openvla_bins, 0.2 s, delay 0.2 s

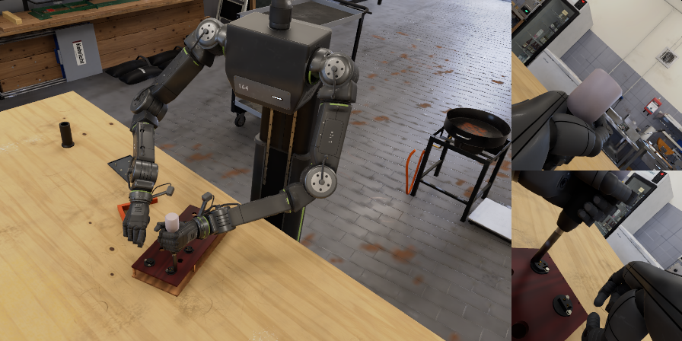R -317 206 1308, -8 94 34, 2 34 -94, 2, tips 14 28 91, 15 50 92, 5 36 62, -9 34 56, -18 33 50. L -266 156 1212, -99 -10 -7, -2 -47 88, 0, tips 29 -53 86, 17 -30 59, 5 -29 59, -7 -25 56, -18 -25 53. Base. Camera 1787, 8 -82 -57

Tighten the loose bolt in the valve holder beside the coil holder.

128 128 128 128 128 128 8 128 128 128 128 128 128 128 128 128 128 128 128 128 128 128 128 128 128 128 128 128 0 128 128 128 128 128 128 128 128 128 128 128 128 128 128 128 128 128 128
